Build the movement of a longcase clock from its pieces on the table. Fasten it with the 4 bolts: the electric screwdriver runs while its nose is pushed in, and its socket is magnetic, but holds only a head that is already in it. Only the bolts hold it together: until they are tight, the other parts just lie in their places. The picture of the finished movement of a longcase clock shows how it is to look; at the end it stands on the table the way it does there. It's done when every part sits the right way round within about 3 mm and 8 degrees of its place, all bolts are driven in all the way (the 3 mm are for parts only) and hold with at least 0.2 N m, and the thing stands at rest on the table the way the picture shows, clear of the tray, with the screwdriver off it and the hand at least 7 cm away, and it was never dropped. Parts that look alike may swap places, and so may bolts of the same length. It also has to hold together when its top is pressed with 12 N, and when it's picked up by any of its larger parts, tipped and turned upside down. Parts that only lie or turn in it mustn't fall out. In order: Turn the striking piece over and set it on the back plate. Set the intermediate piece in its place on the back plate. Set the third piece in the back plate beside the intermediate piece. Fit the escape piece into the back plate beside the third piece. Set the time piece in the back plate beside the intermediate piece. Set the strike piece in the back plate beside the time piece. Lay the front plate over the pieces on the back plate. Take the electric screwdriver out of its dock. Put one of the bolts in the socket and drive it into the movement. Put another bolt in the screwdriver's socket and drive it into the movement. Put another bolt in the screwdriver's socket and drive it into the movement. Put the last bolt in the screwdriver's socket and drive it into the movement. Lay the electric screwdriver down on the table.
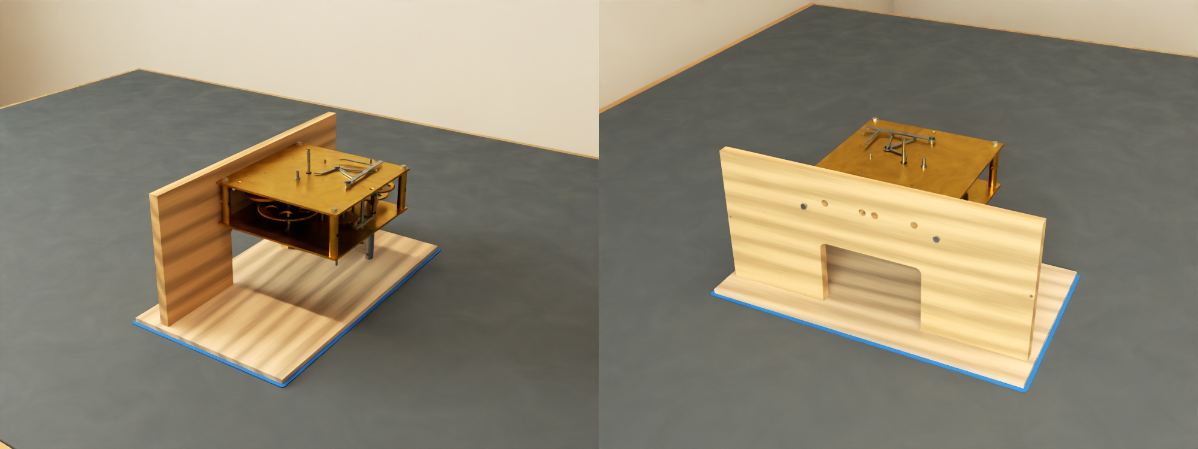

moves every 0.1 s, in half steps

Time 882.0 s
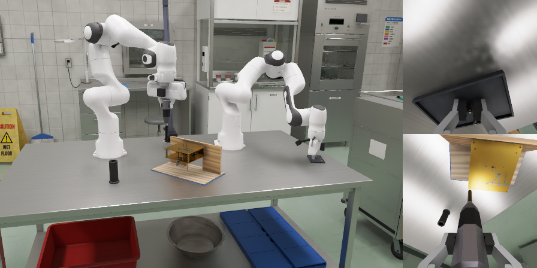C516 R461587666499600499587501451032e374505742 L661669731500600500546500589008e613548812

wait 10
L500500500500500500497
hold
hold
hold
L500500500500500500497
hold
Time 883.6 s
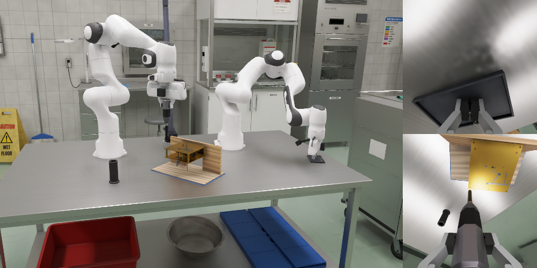C516 R461587666499600499587501451032e374505742 L661669731500600500546500589002e613548812

hold
L500500500500500500505
hold
hold
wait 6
L500496500500500500490
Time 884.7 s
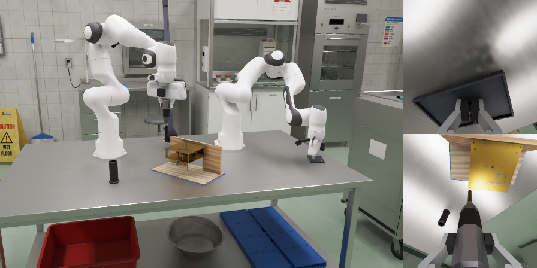C516 R461587666499600499587501451032e374505742 L661669731500600500546500589002e613548812

L500482500
L500466500
L500462500
L500470500
L500484500
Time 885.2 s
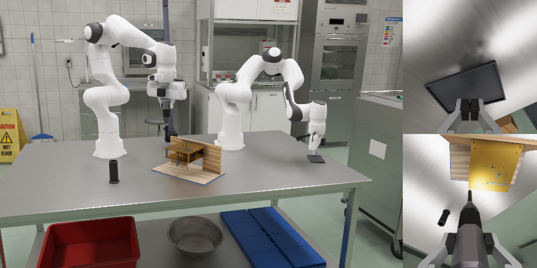C516 R461587666499600499587501451032e374505742 L661662731500600500546500589002e610543812

hold
hold
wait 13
L499498499500498500500
L486496494504488502500
L471494486507476502500e498486486
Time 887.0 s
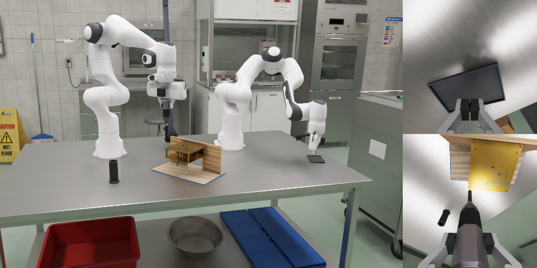C516 R461587666499600499587501450032e374505742 L659661730500600501540499592002e610542812

L450488476513462505500
L433486469515450508500
L423480465517444509500
L419482466518442508500
L421480465520440506500e492472456
